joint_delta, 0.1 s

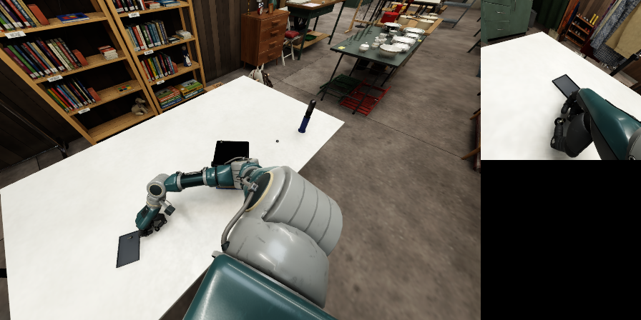R joints 26 35 -46 84 77 -57 -47, 481 -78 5, -11 10 -99, 37 93 5, 13, tips 17 27 106, 18 66 108, 7 44 74, -10 40 66, -21 39 60. Torso joints 760. Base. Head -64 52. Camera 86 -71 714, 27 -55 -79, -90 -44 0

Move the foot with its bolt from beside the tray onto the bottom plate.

R490491520499488488496501t500500500m500500500l500500500
